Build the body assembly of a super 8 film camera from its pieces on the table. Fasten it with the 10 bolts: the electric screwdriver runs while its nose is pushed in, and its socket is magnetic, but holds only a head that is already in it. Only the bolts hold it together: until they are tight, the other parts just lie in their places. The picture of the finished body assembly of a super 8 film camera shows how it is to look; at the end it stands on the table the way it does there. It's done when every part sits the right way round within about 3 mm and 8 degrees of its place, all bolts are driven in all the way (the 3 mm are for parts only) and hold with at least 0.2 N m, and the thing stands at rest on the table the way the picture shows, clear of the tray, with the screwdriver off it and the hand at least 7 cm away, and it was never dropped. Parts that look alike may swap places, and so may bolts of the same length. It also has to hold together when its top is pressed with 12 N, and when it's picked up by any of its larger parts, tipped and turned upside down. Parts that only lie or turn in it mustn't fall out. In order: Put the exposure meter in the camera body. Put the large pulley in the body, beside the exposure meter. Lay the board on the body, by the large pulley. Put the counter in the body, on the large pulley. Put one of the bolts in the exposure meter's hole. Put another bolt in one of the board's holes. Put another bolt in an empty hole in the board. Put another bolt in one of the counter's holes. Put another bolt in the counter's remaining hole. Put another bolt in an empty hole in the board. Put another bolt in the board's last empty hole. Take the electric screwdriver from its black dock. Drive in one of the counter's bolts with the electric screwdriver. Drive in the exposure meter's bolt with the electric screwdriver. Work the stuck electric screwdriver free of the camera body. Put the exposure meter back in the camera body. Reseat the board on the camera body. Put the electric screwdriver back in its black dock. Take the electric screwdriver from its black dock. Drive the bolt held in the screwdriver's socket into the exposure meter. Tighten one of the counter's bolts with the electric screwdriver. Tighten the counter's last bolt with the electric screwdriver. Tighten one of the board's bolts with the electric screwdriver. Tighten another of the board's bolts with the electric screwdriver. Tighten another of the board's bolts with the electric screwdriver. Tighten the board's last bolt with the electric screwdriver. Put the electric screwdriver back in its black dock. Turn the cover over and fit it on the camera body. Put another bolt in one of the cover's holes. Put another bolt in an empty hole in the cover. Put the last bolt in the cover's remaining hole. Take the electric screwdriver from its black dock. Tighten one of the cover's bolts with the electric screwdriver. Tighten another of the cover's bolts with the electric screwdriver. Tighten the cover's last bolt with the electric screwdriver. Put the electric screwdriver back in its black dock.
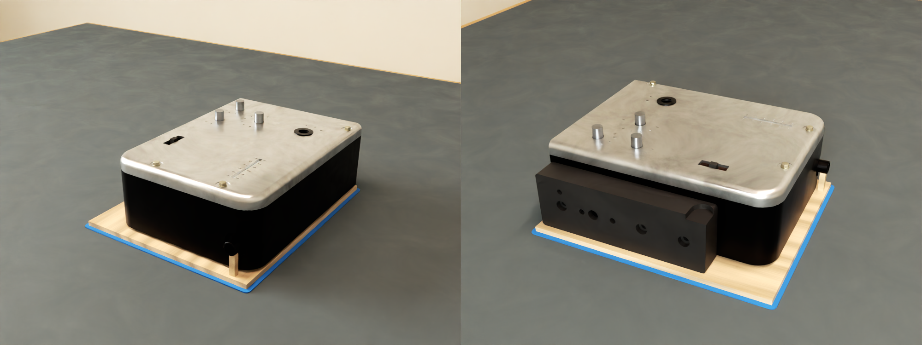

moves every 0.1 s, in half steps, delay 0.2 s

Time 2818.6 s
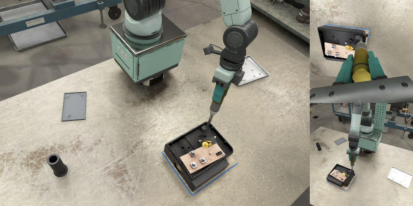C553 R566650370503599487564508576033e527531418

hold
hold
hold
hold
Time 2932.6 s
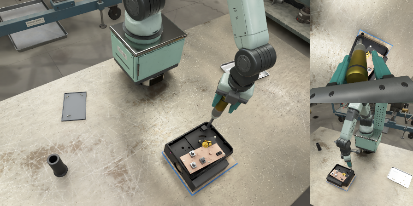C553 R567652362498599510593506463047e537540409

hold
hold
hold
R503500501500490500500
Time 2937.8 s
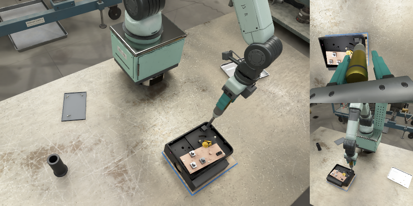C553 R571652366490599503577506564047e535539408

hold
hold
hold
hold
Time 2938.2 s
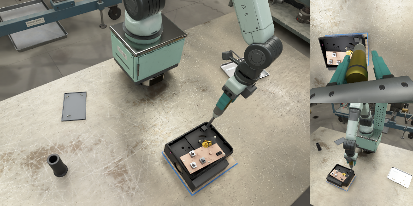C553 R571652366490599503577506564047e535539408

hold
hold
hold
hold
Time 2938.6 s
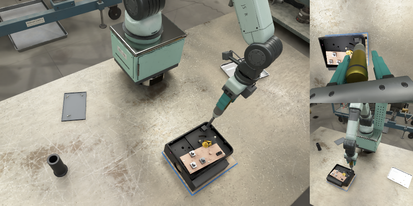C553 R571652366490599503577506564047e535539408

R501500502498494501500
R500500504500482500500
R499500506500472500500
R499500506500470500500
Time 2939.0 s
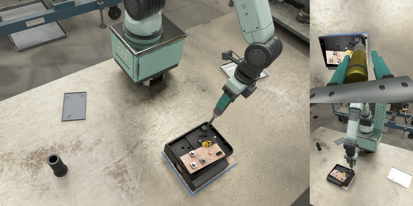C553 R571652366490599502574506567047e535539408

R499500506500468500500
R499500506499468498500
R499500506499468498500
R501500506500468500500
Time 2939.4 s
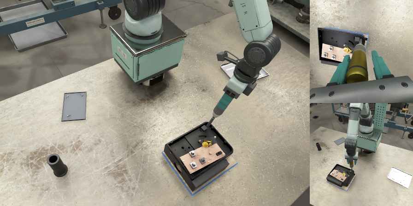C553 R570652367490599500558506581047e534539408

R500500507499468503500
R500500507498466501500
R500500504500472500500
R501500502500486500500
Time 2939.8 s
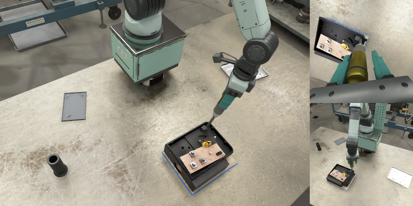C553 R570652368490599497534506594047e532537409

hold
hold
hold
R499500503
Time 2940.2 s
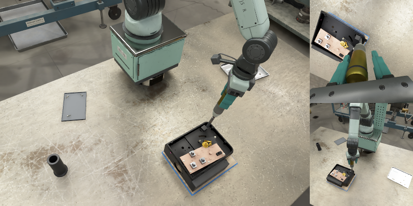C553 R570652368490600497528505596047e532537409

hold
hold
R501500502
hold
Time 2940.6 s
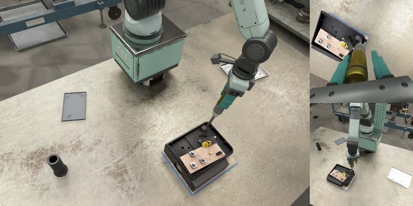C553 R570652368490600497528505596047e532537409

hold
hold
hold
hold
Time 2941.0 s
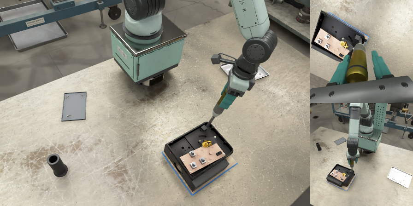C553 R571652368490600497528505596047e532537409

hold
hold
hold
hold
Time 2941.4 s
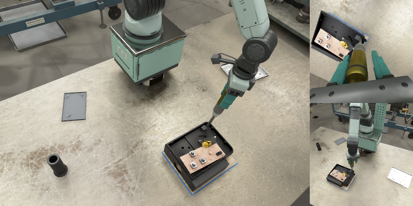C553 R570652368490599497528505596047e532537409

hold
R499500503500492500500
R498500504498480501500
R496500505498470501500
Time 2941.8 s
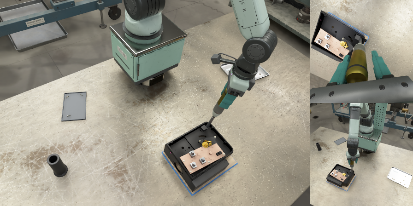C553 R571652368490600497527505596047e532537409

R497500507500466500500
R497500507500466500500
R497500507498466501500
R497500507498476501500
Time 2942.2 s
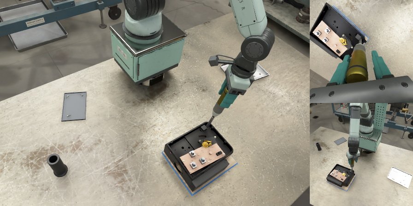C553 R570652369491599495506506600047e530537409

R498500504498488501500
hold
hold
hold
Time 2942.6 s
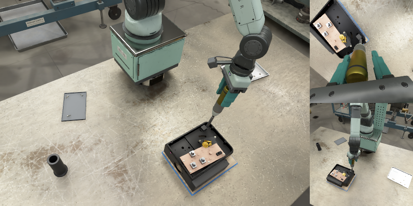C553 R569652370491599493491506599047e529536409

hold
hold
hold
hold
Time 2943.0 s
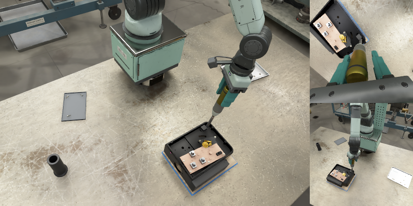C553 R569652370491599493491506599047e529536409

hold
hold
hold
hold
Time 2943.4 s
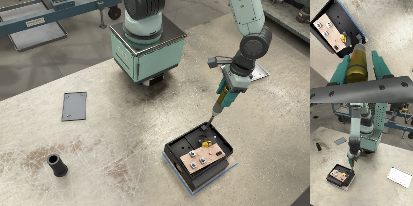C553 R569652370491599493491506599047e529536410

hold
hold
hold
hold
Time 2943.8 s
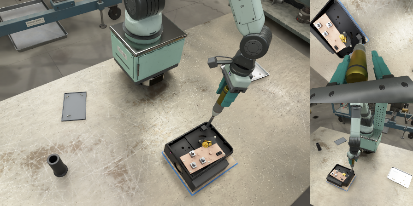C553 R569652370491599493491506599047e529536410

hold
hold
hold
R498500501499496498500
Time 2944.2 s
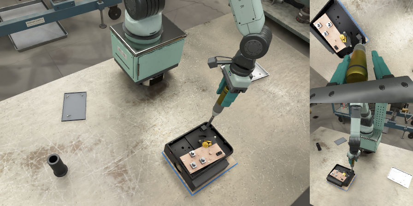C553 R569652370491599493491506599047e529536410

R497500502499482498500
R495500503500470500500
R496500505500466500500
R496500505500466500500
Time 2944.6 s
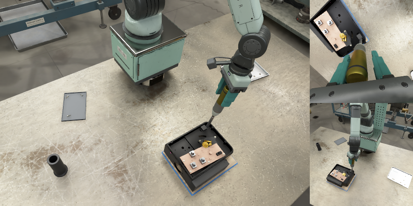C553 R569652370493599492482507598047e529536410

R495500503500466500500
R495500503500466500500
R493500504500468500500
R495500503499472498500
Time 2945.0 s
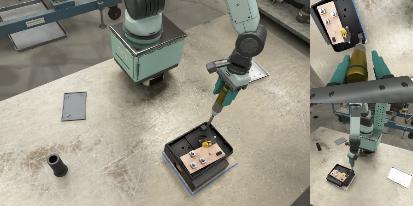C553 R568652371494599491459506591047e526535409

R496500500497484499500
hold
R498500501500500500500
hold
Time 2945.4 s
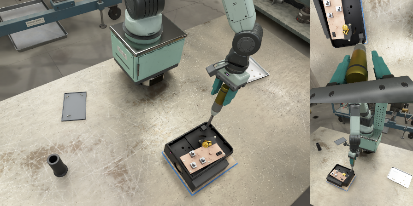C553 R568652371496599489444507583047e524534409

hold
hold
hold
R498500501
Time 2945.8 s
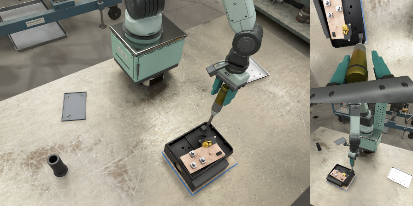C553 R568652371496599490444506583047e524534409

hold
hold
hold
hold
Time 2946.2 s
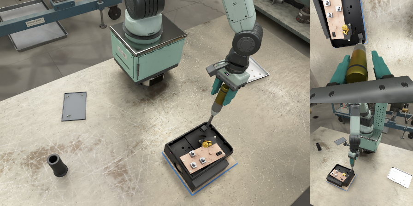C553 R568652371496599490444506583047e524534409

hold
hold
hold
hold
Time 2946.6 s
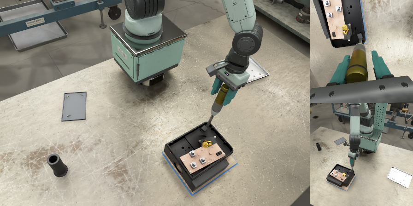C553 R568652371496599490444506583047e524534409

hold
hold
hold
hold
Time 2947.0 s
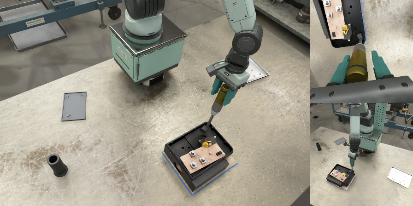C553 R567652371496599490444507583047e524534409

hold
R501500497501500502500
R503500493504500502500
R505500490504500502500
